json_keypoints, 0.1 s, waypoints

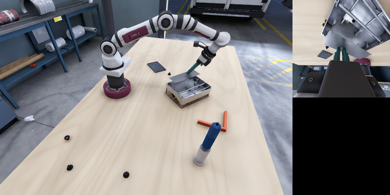R 415 149 128, -48 13 -87, -24 -97 -1, 6. Camera 400 -648 591, -23 71 -66, 95 30 0
{"arm": {"points": [472.8, 133.5, 232.6, 418.6, 161.9, 128.5, 412.3, 136.4, 128.1]}}

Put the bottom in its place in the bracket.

{"arm": {"points": [472.7, 134.0, 229.7, 417.9, 159.6, 125.5, 413.0, 139.7, 125.2]}}
